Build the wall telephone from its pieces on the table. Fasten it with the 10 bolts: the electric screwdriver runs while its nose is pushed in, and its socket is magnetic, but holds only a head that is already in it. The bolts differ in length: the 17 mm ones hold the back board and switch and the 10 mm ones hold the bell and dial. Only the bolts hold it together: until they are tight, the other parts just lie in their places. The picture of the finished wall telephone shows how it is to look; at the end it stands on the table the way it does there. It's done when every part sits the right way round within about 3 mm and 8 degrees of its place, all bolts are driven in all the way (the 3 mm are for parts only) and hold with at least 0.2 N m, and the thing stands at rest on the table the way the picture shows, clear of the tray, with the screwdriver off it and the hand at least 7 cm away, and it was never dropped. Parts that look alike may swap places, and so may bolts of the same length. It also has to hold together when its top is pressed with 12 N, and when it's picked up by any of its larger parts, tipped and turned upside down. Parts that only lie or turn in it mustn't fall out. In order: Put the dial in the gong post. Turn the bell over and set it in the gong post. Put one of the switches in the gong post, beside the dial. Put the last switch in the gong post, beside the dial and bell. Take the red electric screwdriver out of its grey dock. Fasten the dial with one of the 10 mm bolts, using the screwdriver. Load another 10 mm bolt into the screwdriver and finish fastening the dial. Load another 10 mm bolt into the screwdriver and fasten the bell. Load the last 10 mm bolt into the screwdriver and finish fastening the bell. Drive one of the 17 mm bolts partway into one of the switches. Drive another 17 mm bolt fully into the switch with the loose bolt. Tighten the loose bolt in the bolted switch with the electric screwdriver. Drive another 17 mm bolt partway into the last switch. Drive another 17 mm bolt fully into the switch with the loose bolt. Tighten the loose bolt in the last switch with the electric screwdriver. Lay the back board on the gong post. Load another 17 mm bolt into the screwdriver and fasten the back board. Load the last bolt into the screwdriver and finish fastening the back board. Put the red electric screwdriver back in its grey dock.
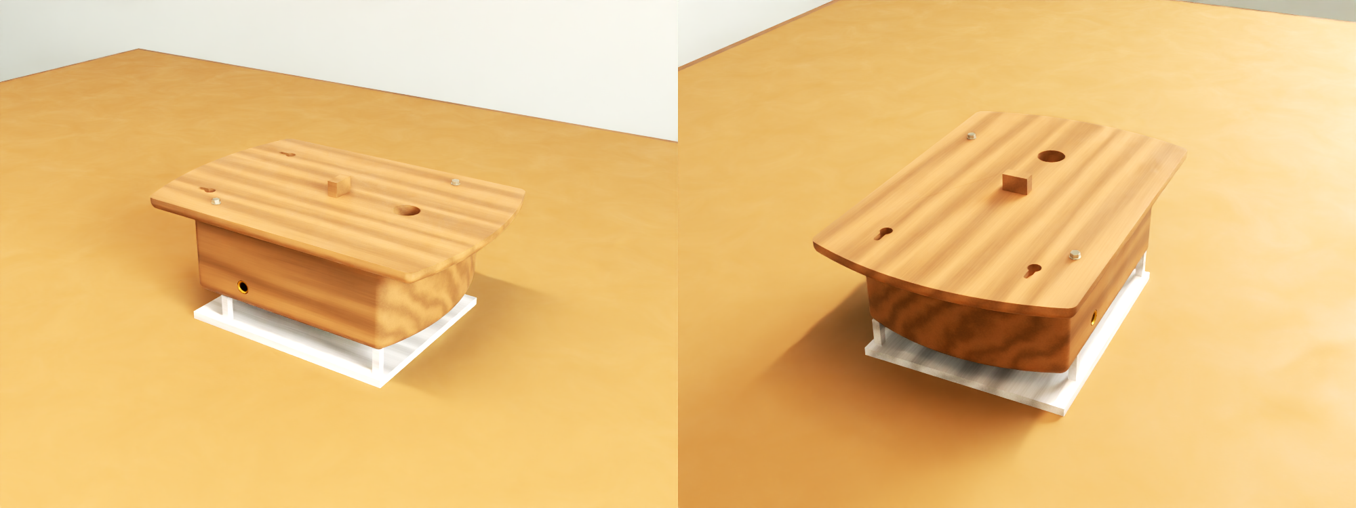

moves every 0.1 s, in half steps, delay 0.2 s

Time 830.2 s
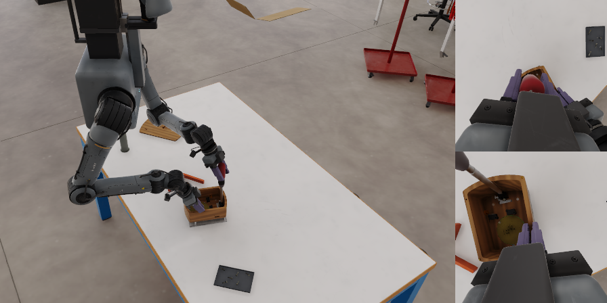C540 R482855573546588509520500402008e372792539 L505823593543588481455503411040e427798672

hold
hold
hold
hold
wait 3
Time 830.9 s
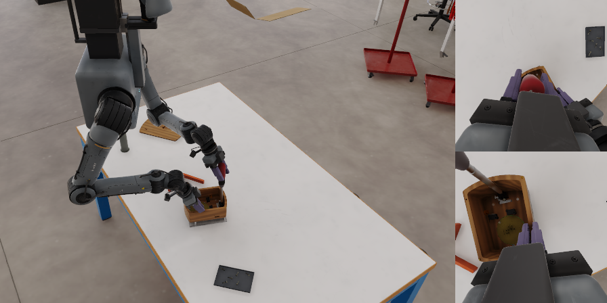C540 R482855573546588509520500402008e372792539 L505823593543588481455503411040e427798671

hold
hold
hold
hold
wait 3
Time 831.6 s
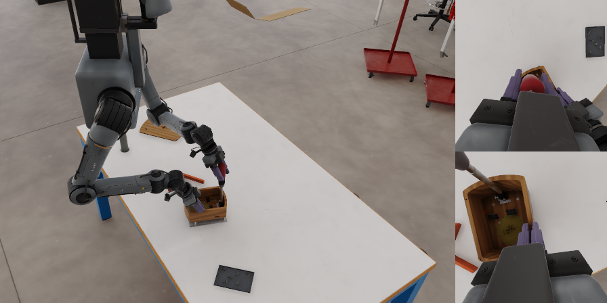C540 R482855573546588509520500402008e372792539 L505823593543588481455503411040e427798671

hold
hold
hold
hold
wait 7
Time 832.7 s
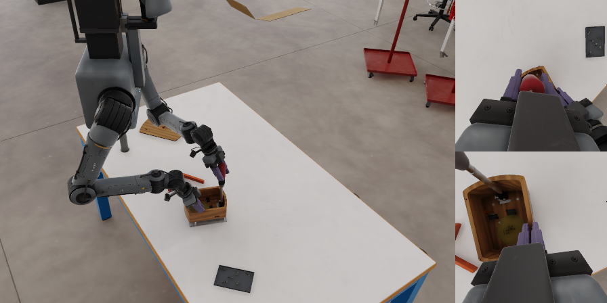C540 R482855573546588509520500402008e372792539 L505823593543588481455503411040e427798671

hold
hold
hold
hold
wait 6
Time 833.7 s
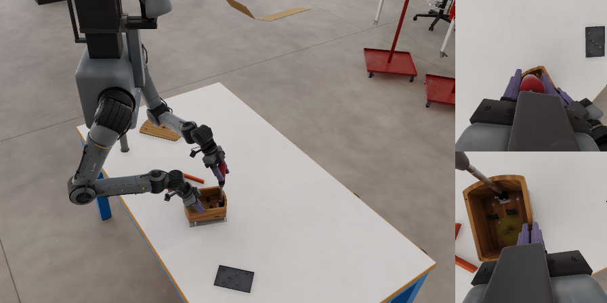C540 R482855573546588509520500402008e372792539 L505823593543588481455503411040e427798671

hold
hold
hold
hold
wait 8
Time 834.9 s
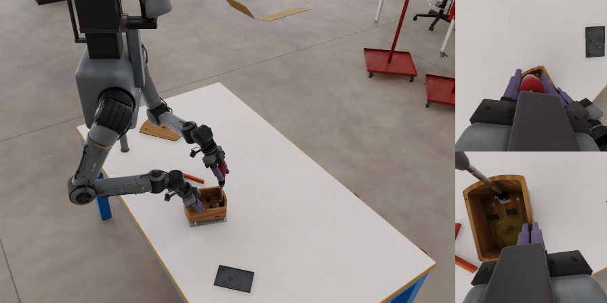C540 R482855573546588509520500402008e372792539 L505823593543588481455503411040e427798671

hold
hold
hold
hold
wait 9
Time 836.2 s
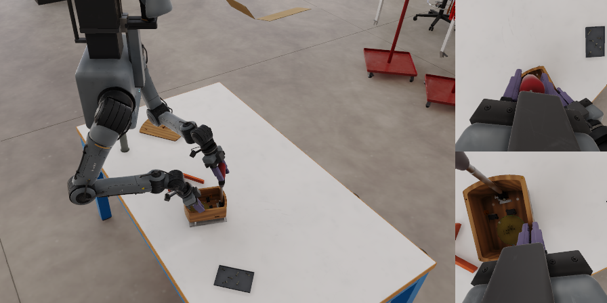C540 R482855573546588509520500402008e372792539 L505823593543588481455503411040e427798671

hold
hold
hold
hold
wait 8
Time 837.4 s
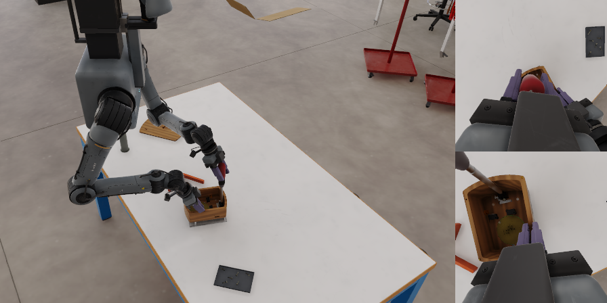C540 R482855573546588509520500402008e372792539 L505823593543588481455503411040e427798671

hold
hold
hold
hold
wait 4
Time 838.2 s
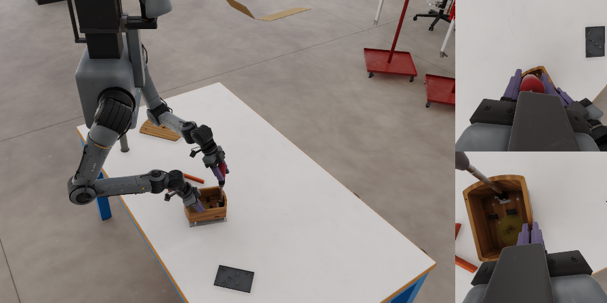C540 R482855573546588509520500402008e372792539 L505823593543588481455503411040e427798671

hold
hold
hold
hold
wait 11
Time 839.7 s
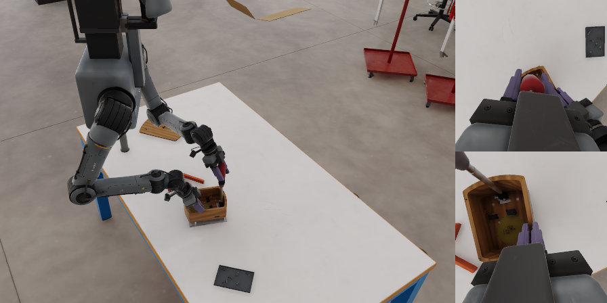C540 R482855573546588509520500402008e372792539 L505823593543588481455503411040e427798671

hold
hold
hold
hold
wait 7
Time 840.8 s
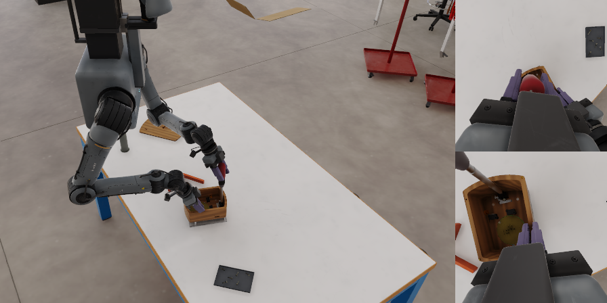C540 R482855573546588509520500402008e372792539 L505823593543588481455503411040e427798671

hold
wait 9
L501500502
L504504502
L505510504
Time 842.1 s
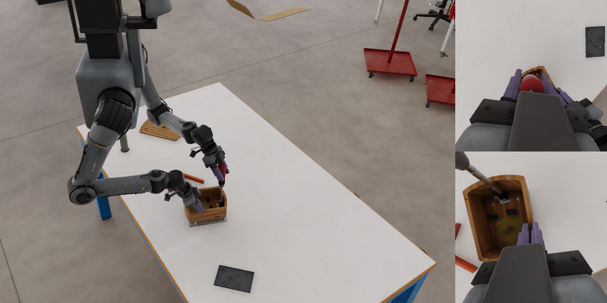C540 R482855573546588509520500402008e372792539 L505823593543588481455503411040e427798671

L505510504
L503508505
L502506503
L501506502
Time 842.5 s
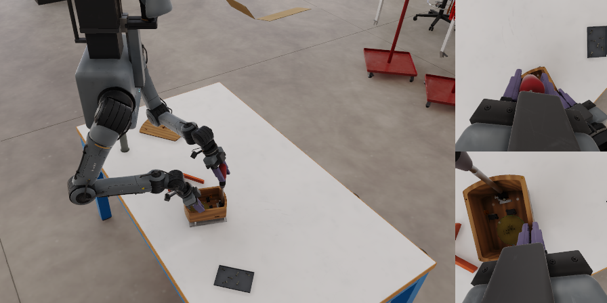C540 R482855573546588509520500402008e372792539 L507825593543588481455503411040e427798671

hold
L501502502
L501504502
L501504502
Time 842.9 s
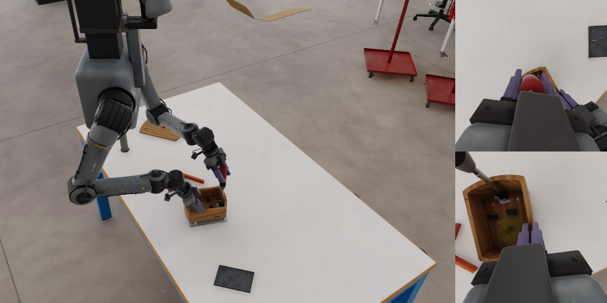C540 R482855573546588509520500402008e372792539 L507826593543588481455503411040e426798671

hold
hold
L500500500502500499500
hold
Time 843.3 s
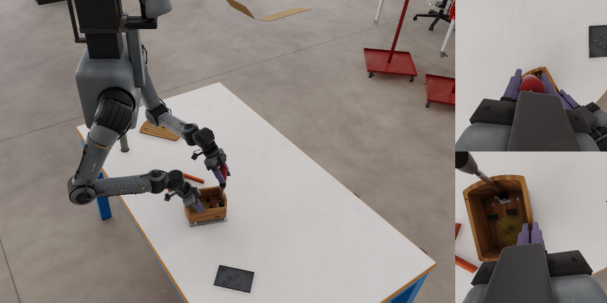C540 R482855573546588509520500402008e372792539 L507827593543588481455503411040e426798671

L499498503
hold
hold
hold
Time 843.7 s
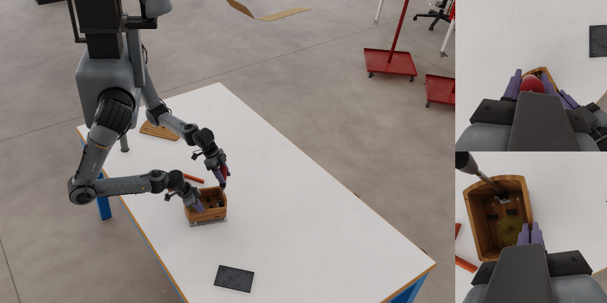C540 R482855573546588509520500402008e372792539 L507827593543588481455503411040e426798671

hold
hold
hold
hold
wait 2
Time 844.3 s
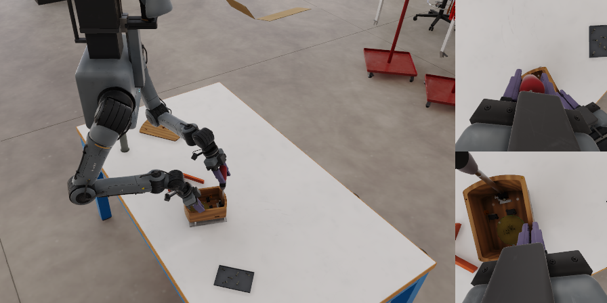C540 R482855573546588509520500402008e372792539 L507827593543588481455503411040e426798671

hold
L501502502
L501504502
L498506501
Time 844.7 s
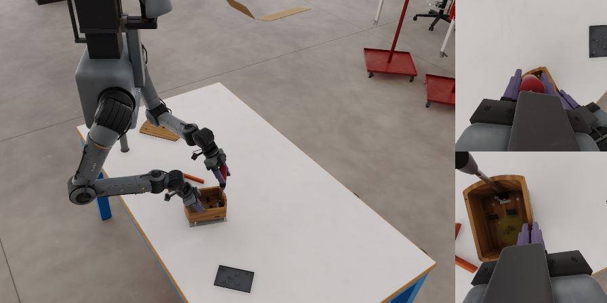C540 R482855573546588509520500402008e372792539 L507828593543588481455503411040e426798671

R497508499 L498508501
L499512503
L499512503
L499512503
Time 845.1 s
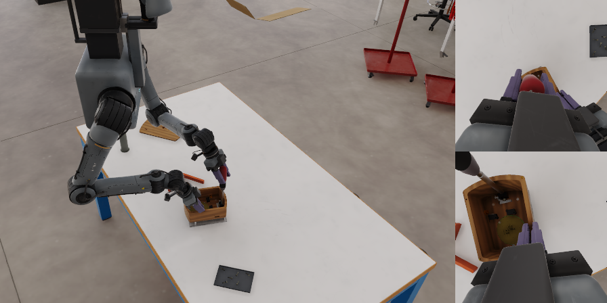C540 R482855573546588510520500402008e372792539 L507828593543588481455503411040e426798671

hold
hold
hold
hold
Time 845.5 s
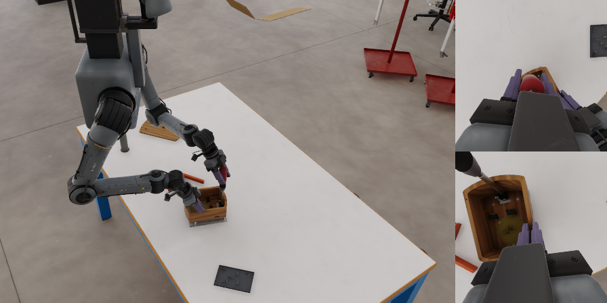C540 R482855573546588510520500402008e371792539 L507829593543588481455503411040e426798671

L499510503
hold
L499510503
hold
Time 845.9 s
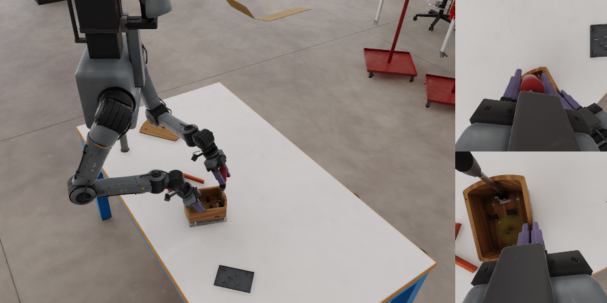C540 R482855573546588510520500402008e371792539 L507829593543588481455503411040e426798671

hold
L498512501
hold
hold
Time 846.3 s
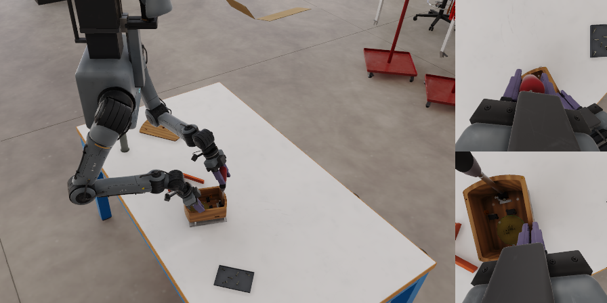C540 R482855573546588510520500402008e371792539 L507829593543588481455503411040e426798671

hold
L499510503
hold
hold
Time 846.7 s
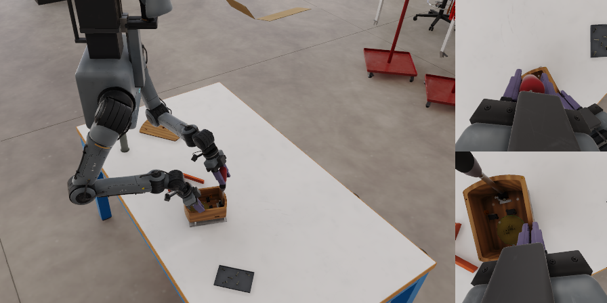C540 R482855573546588510520500402008e371792539 L507829593543588481455503411040e426798671

L499510503
L499512503
hold
hold
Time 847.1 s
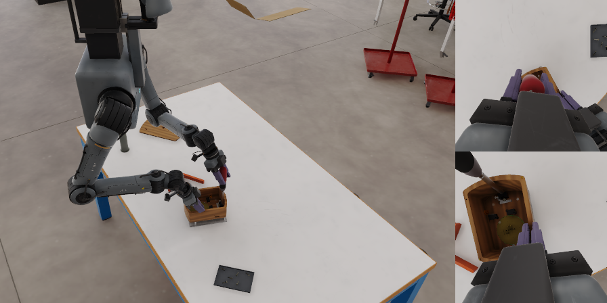C540 R482855573546588510520500402008e371792539 L507829593543588481455503411040e426798671

hold
hold
hold
L499512503
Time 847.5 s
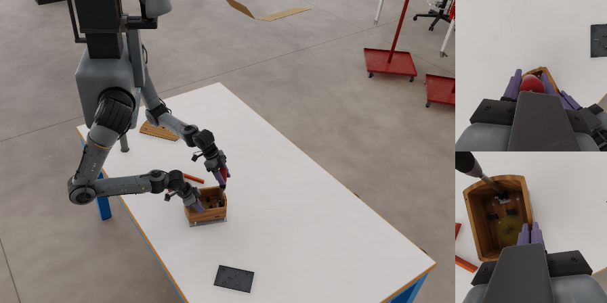C540 R482855573546588510520500402008e371792539 L507829593543588481455503411040e426798671

hold
hold
hold
hold
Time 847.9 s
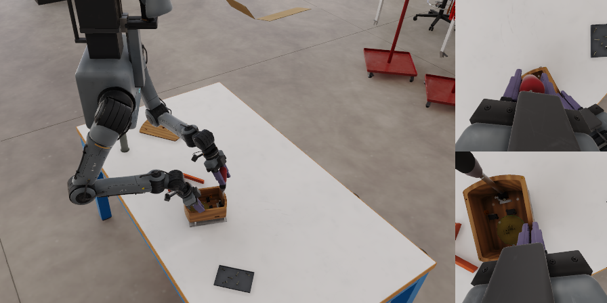C540 R482855573546588510520500402008e371792539 L507830593543588481455503411040e426798671

hold
hold
hold
hold
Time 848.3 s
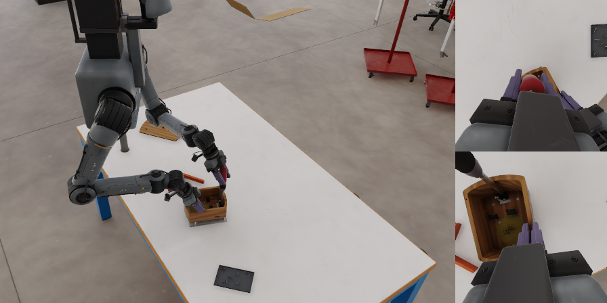C540 R482855573546588510520500402008e371792539 L507830593543588481455503411040e426798671

hold
hold
hold
hold
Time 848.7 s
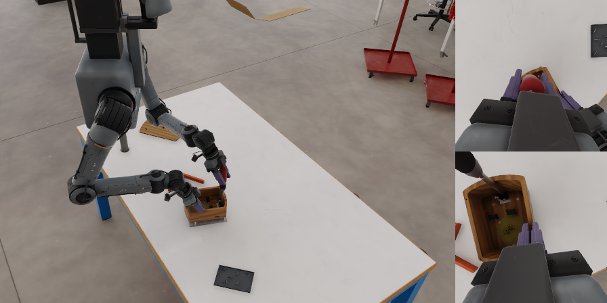C540 R482855573546588510520500402008e371792539 L507830593543588481455503411040e426798671

hold
hold
hold
hold
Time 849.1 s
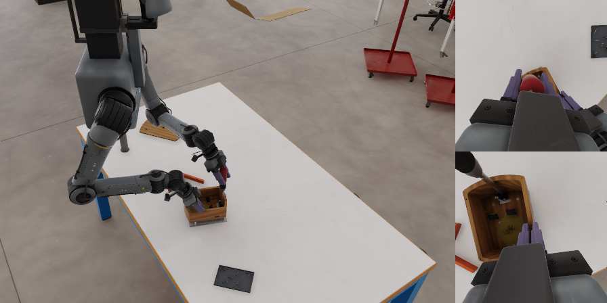C540 R482855573546588510520500402008e371792539 L507830593543588481455503411040e426798671

hold
hold
hold
hold
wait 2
